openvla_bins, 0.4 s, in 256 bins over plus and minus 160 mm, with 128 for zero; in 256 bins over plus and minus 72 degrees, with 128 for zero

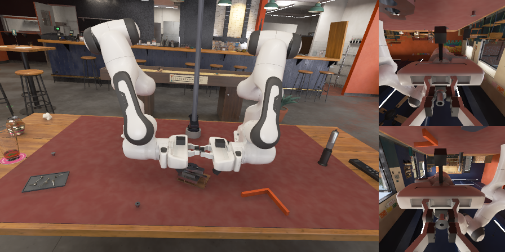R 28 97 791, 100 3 4, -2 -42 91, 18. L 55 102 792, -100 -5 -5, 2 42 -91, 25. Camera 597, 6 -91 -41

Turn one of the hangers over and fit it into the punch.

123 128 127 128 128 128 26 152 129 130 128 128 128 69
